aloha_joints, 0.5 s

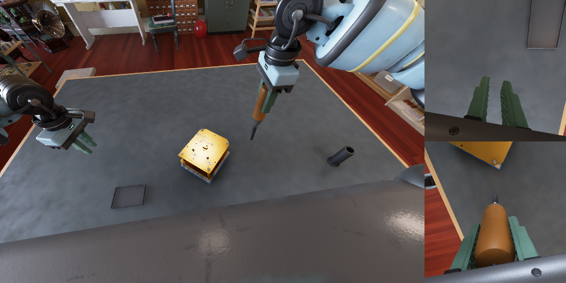R joints 114 44 -79 107 -84 102 -24, 469 -205 303, -1 0 -100, 100 -3 -1, 37. L joints 107 60 -92 101 -93 85 -65, 490 347 173, 0 0 -100, -96 27 0, 17. Torso joints 449. Camera 161 -11 592, 57 -9 -82, -15 -99 0
[1.874, 1.053, -1.608, 1.769, -1.625, 1.479, -1.126, 0.15, 1.995, 0.763, -1.373, 1.860, -1.464, 1.784, -0.425, 0.33, 0.449]

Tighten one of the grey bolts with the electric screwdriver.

[1.884, 1.058, -1.602, 1.778, -1.623, 1.487, -1.122, 0.15, 2.038, 0.535, -1.408, 1.722, -1.466, 1.758, -0.335, 0.24, 0.446]
